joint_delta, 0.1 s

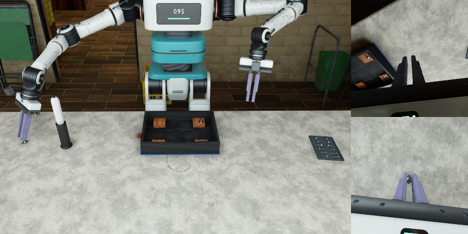R joints 57 61 -64 54 -117 60 -138, 555 -650 37, 29 -30 -91, -71 -70 0, 14. L joints 116 67 -124 119 85 -64 36, 454 298 149, 26 -7 -96, 26 96 0, 12. Torso joints 350. Base. Camera 1538 -31 781, -83 1 -56, 1 100 0

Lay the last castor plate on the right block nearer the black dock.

R499498500497500497500500 B500500500
